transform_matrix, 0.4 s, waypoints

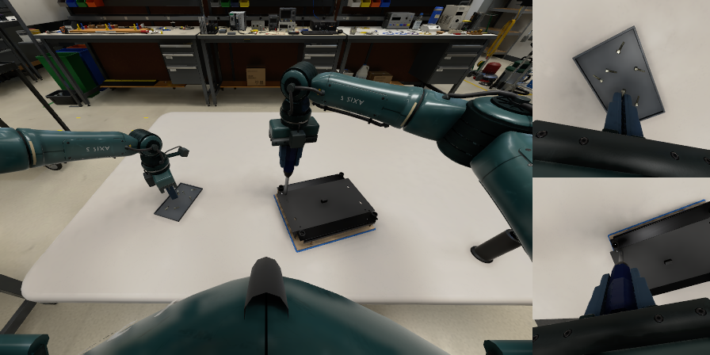R 512 -64 952, 0 1 -100, 17 -99 -1, 29. L 519 314 800, 0 0 -100, -82 -57 0, 3. Base. Head 0 45. Camera 110 0 1291, 71 0 -71, 0 -100 0
right matrix: 0.986 0.167 0.000 0.512 0.167 -0.986 0.008 -0.064 0.001 -0.008 -1.000 0.952; gripper: 0.029
left matrix: 0.566 -0.824 0.000 0.519 -0.824 -0.566 -0.003 0.314 0.002 0.002 -1.000 0.800; gripper: 0.003
base: 0.000 0.000 0.000
head: 0.000 0.786

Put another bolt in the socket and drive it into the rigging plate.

right matrix: 0.986 0.165 0.000 0.512 0.165 -0.986 -0.003 -0.065 -0.001 0.003 -1.000 0.948; gripper: 0.000
left matrix: 0.514 -0.858 -0.019 0.518 -0.853 -0.509 -0.115 0.302 0.089 0.075 -0.993 0.807; gripper: 0.005
base: 0.000 -0.001 0.001
head: 0.002 0.786
